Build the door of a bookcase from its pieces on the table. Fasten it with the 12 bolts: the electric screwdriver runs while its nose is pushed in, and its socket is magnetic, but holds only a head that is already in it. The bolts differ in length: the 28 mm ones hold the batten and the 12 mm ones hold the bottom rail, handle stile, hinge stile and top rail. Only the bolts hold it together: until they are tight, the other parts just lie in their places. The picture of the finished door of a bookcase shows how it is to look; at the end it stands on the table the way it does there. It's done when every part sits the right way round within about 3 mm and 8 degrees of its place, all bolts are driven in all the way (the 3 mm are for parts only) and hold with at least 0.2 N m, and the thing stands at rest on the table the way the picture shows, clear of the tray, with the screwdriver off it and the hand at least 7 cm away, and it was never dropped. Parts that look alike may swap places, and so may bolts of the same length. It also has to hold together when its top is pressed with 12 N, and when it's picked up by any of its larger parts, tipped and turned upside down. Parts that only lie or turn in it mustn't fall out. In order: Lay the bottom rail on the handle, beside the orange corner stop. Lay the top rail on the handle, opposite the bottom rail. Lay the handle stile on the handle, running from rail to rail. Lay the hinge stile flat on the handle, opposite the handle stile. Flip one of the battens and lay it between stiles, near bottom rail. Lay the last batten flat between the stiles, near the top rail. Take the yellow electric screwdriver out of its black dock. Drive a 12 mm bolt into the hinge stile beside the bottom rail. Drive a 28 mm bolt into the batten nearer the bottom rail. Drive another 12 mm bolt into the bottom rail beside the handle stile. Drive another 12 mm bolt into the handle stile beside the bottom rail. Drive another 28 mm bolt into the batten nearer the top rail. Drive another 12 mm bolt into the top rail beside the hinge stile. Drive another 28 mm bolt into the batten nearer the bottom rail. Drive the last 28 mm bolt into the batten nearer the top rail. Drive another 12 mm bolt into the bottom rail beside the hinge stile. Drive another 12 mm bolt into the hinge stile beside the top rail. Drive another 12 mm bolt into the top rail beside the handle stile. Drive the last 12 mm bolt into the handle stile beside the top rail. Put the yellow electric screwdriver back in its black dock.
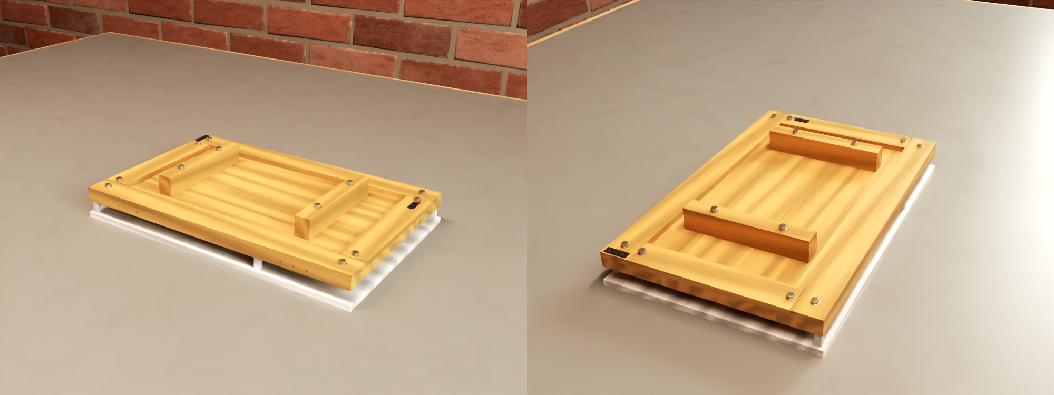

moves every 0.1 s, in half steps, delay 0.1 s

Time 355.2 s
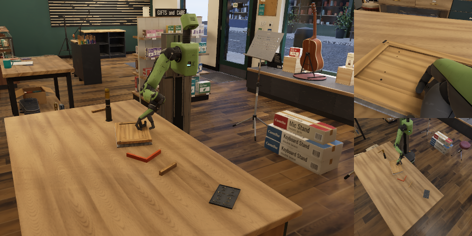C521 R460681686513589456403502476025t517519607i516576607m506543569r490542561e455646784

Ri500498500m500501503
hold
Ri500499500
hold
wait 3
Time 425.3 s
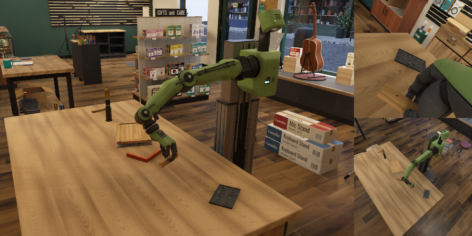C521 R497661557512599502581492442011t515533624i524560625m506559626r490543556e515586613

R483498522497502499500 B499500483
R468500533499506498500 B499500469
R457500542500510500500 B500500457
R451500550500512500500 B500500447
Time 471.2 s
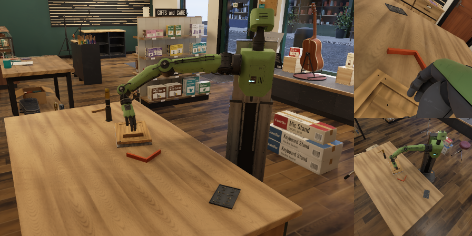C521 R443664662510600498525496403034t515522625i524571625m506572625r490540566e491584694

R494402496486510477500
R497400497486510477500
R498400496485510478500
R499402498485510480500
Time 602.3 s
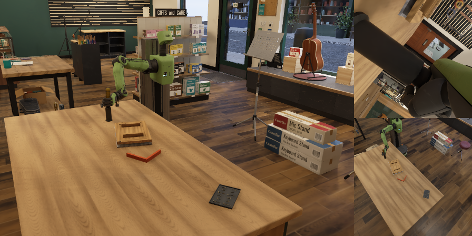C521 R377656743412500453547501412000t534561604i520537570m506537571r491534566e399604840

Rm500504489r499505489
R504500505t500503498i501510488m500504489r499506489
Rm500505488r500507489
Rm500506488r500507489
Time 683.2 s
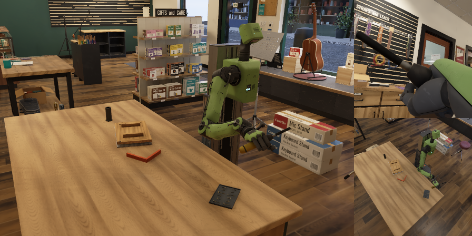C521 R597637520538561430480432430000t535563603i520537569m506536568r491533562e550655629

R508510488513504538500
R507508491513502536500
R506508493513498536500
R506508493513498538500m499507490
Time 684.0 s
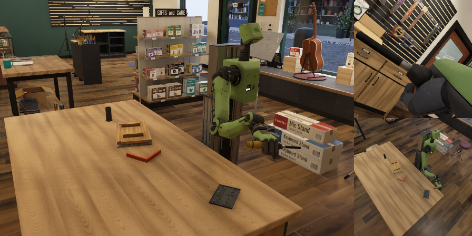C521 R598643516499582442515443419000t535563603i520537569m505536568r491533562e564651622

R498508501514490535500
R498508501514490533500
R496508502514488533500
R494508502514488533500
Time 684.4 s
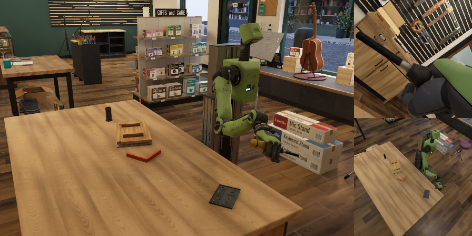C521 R596646516481585450533457416000t535563603i520537569m505536568r491533562e569648619

R493508503514486533500
R493508503513486531500m501507490
R493510503513484531500
R493508503513484531500
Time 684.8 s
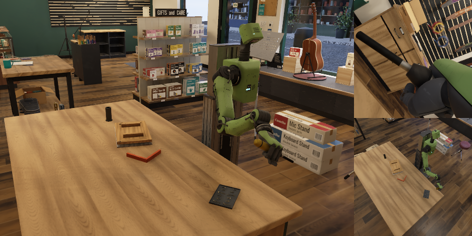C521 R594648516466582455549475417000t535563603i520537569m505536568r491533562e571646617

R490508502513482531500
R490508502513482531500
R490510502512482530500
R490508502512482530500
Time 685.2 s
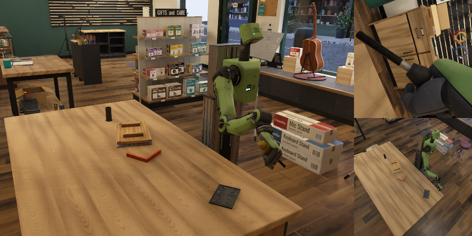C521 R591650517452577457563496423000t535563603i520537569m506536568r491533562e573644615

R487510501512480530500m500507490
R487508501510480530500
R489508500510478529500
R489508500510478529500
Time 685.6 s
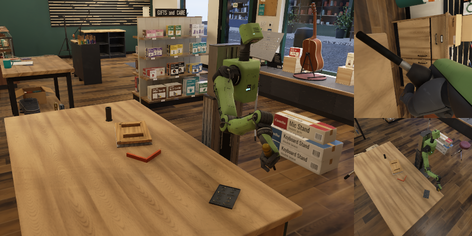C521 R588652517442568455572517433000t535563603i520537569m506536568r491533562e574642614

R488510498511478528500
R488510496511478528500
R490510496509476527500
R490510496509476527500
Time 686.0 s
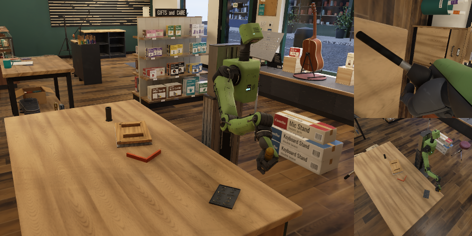C521 R584654516437559450576537447000t535563603i520537569m506536568r491533562e575641613

R489510494509476527500m499507490
R488510492507474527500
R490512491506474526500
R489512489506474526500
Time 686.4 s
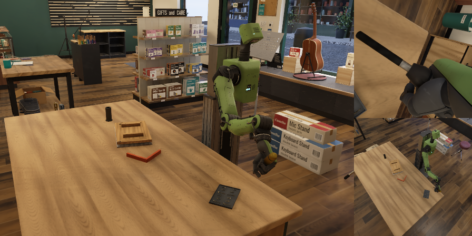C521 R581656514435549441575555463000t535563603i520537569m505536568r491533562e575640613

R490512487504474526500
R490512487504472526500
R489516485502472525500
R491516482502472525500m500507490
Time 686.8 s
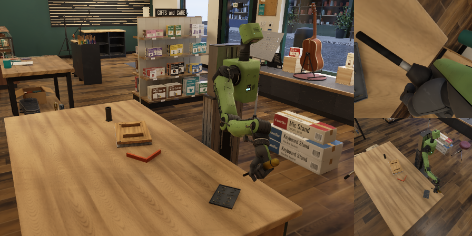C521 R579659511439538431568570479000t535563603i520537569m505536568r491533562e574640613

R490520480500472526500
R489520479497472525500
R489524479495474524500m501507489
R488524477493474525500
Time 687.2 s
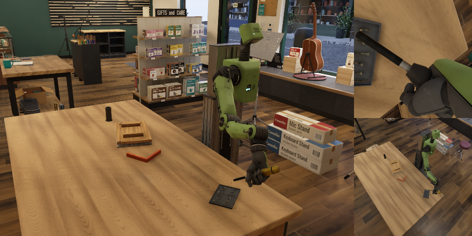C521 R576662506448526419556582491000t535563603i520537569m505536568r491533562e573641613

R486526477490474523500
R486524477489476522500
R489522483490482517500
R493516488493486514500
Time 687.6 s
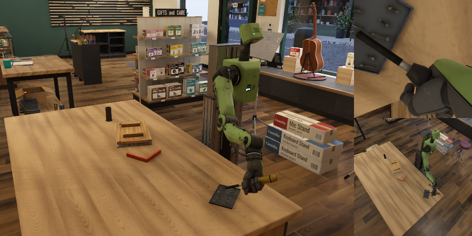C521 R573667501460512409542591494000t535563603i520537569m506536568r491533562e571642614

R498510494497490508500
R503502497499496503500m500508490
hold
R504498500
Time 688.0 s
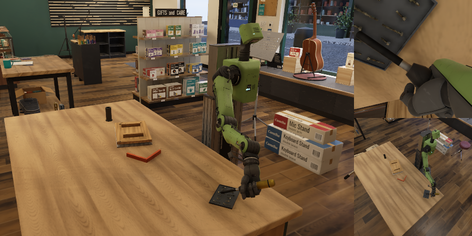C521 R572670499466506406535593493000t535563603i520537569m506536568r491533562e570643615

hold
hold
hold
hold
hold
hold
Rm499508490
hold
hold
hold
Rr500509493
hold
hold
Rm500508490
hold
Rr499509493
hold
hold
Rm501507490
hold
hold
hold
hold
hold
hold
Rm500508490
hold
hold
hold
Rr499508493
hold
Rm499507490
hold
hold
hold
hold
hold
hold
Rm500508490
hold
hold
hold
hold
Rm501508490
hold
hold
hold
hold
hold
hold
hold
Rm500507490
hold
hold
hold
Rm499508490
hold
hold
hold
hold
hold
hold
Rm500508490
hold
hold
hold
Rm501507490
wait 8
Rm500508490
hold
hold
hold
hold
hold
Rm499507490
hold
hold
hold
hold
Ri501509488
hold
Rm500508490
hold
hold
hold
Rm501508490
hold
hold
hold
hold
hold
hold
hold
Rm500508490
hold
Ri502509488
hold
hold
hold
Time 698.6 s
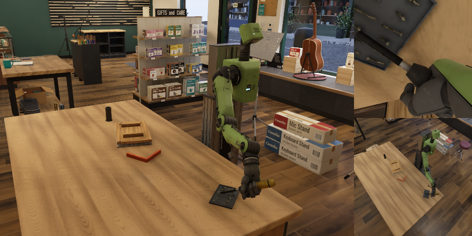C521 R572670499465506406536593493000t536563603i520537569m505536568r491533562e570643615

Rm499508490
Rr499509493
hold
hold
hold
hold
Ri501510488
hold
Rm500507490
hold
hold
Rm501508490
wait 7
Rm500507490
hold
hold
hold
hold
hold
Rm499508490r500509493
hold
hold
hold
hold
hold
hold
Rm500507490
hold
Rr499508493
hold
Rm501508490
hold
hold
hold
hold
hold
hold
Rm500507490
hold
hold
hold
Rm499508490
hold
hold
hold
hold
hold
hold
Rm500507490
hold
hold
Rm501508490r499508493
hold
hold
hold
hold
hold
hold
R504506500502498499500
R509518501m500507490
R507518501500498500500
R501506502
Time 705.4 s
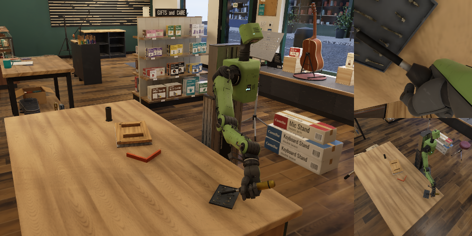C521 R572672499466506406536593493000t535563603i520537569m506536568r491533562e570643615

R496500502
R498498501m499508490
R501500502
R501500502
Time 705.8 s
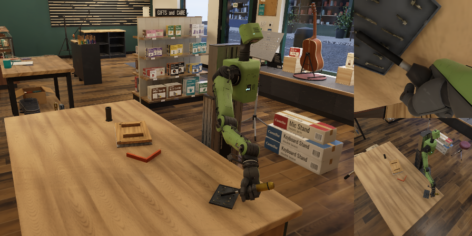C521 R572673499466505406535593493000t535563603i520537569m505536568r491533562e570644615

R499502503
R499500503499500498500
R501500502
hold
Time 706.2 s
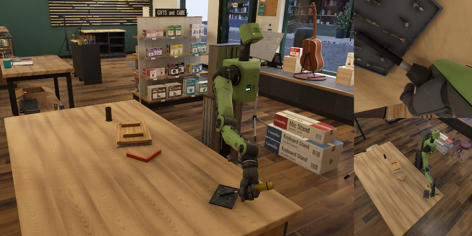C521 R571673499466505406535593492000t535563603i520537569m505536568r491533562e569644616

R502500499m500507490
R500500500
R496498502500500500500
R495498504m501508490
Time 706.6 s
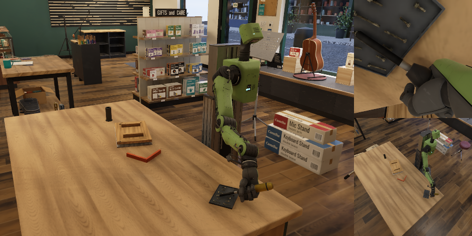C521 R570673499466504406535593492000t535563603i520537569m505536568r491533562e569644616

R493498505497500499500
R493498503
R494500502500500500500
R498500501
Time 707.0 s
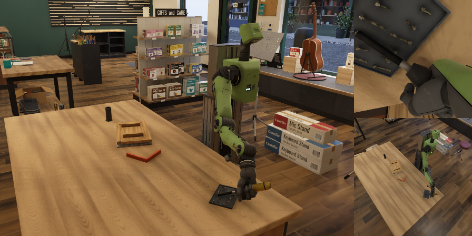C521 R568673500465503406535593490000t535563603i520537569m506536568r491533562e567646617

hold
R499498503499500498500
R501498502
hold
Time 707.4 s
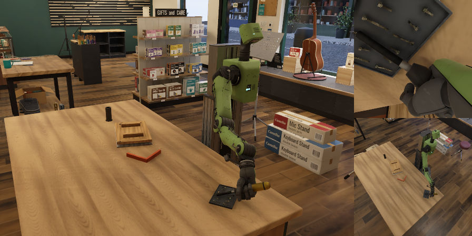C521 R568673500465502406535593489000t535563603i520537569m506536568r491533562e567646617

R501500502
R501498502m500507490
hold
R502498499
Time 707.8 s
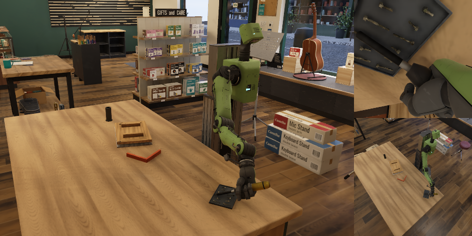C521 R568672500465502406535593489000t535563603i520537569m506536568r491533562e566646617

R504498500
R506496500
R508492499
R510484498
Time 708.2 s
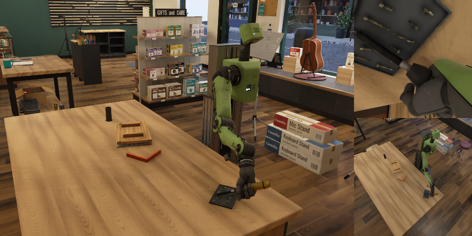C521 R568672500465502406535593489000t535563603i520537569m506536568r491533562e566646617

R511478500m499508490
R508474499
R506478500r500509493
hold
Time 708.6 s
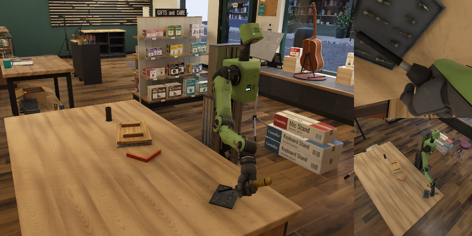C521 R569668500465502406535593489000t535563603i520537569m505536568r491533562e566646617

hold
hold
Rm500507490
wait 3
Rm501508490
hold
hold
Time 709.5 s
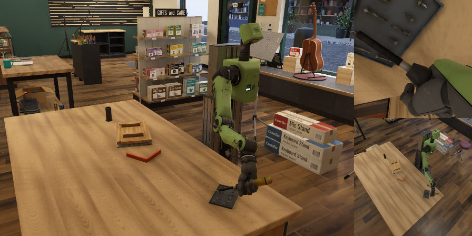C521 R569667500465502406534593489000t535563603i520537569m506536568r491533562e567645617

Rr499508493
hold
hold
hold
Rm500507490
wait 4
Rm499508490
hold
Rr499508493
hold
hold
hold
